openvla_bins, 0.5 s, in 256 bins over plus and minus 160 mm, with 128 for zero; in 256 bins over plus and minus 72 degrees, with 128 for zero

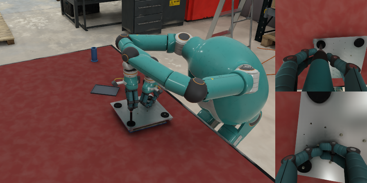R 59 72 1573, -2 85 52, -74 34 -58, 0, tips 0 -6 128, 12 4 129, -12 4 129. L -31 55 1378, -1 86 51, -31 -48 82, 22, tips 0 20 145, 12 -18 146, -12 -21 146. Base. Camera 913, 2 -86 -52

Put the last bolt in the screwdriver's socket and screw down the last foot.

128 122 125 128 128 128 0 128 127 129 128 130 129 128 129 129 128 128 128 128 128 128 14 128 128 128 128 128 128 128 128 128 128 128 128
